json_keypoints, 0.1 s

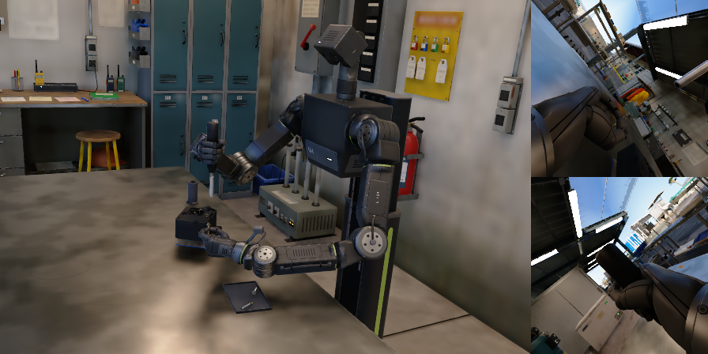R 509 128 376, -45 89 9, 89 44 15, 0, tips 30 52 88, 17 28 62, 5 29 63, -7 23 59, -17 23 58. L 534 73 129, 6 -98 19, -100 -6 1, 0, tips 16 -35 90, 16 -46 91, 5 -38 53, -9 -36 47, -18 -35 43. Base. Camera 1021 1375 699, -43 -86 -28, -90 43 6
{"right": {"points": [563.3, 21.7, 365.2, 500.3, 123.9, 374.8, 518.1, 132.6, 377.7], "thumb": [29.8, 51.5, 87.7], "index": [16.5, 28.5, 61.8], "middle": [4.5, 29.4, 63.0], "ring": [-7.2, 23.5, 58.9], "little": [-17.0, 23.0, 58.2]}, "left": {"points": [527.0, 190.6, 105.3, 523.7, 72.5, 128.6, 543.7, 73.6, 128.5], "thumb": [15.5, -34.6, 89.8], "index": [16.0, -45.5, 90.9], "middle": [5.2, -37.9, 53.0], "ring": [-8.6, -36.3, 47.0], "little": [-18.2, -34.7, 42.9]}, "base": [0.0, 0.0, 0.000]}

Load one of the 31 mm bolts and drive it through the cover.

{"right": {"points": [562.4, 20.6, 359.3, 501.2, 123.9, 367.9, 519.1, 132.4, 370.8], "thumb": [27.8, 62.5, 80.7], "index": [18.2, 38.5, 43.8], "middle": [4.8, 35.3, 41.5], "ring": [-8.3, 34.5, 41.9], "little": [-18.7, 34.3, 36.6]}, "left": {"points": [509.2, 188.2, 112.4, 524.9, 70.7, 133.6, 544.4, 75.0, 133.3], "thumb": [16.5, -46.6, 82.9], "index": [19.0, -31.6, 79.0], "middle": [5.2, -37.9, 52.9], "ring": [-8.7, -36.6, 46.9], "little": [-17.6, -33.9, 43.5]}, "base": [0.0, 0.1, 0.000]}
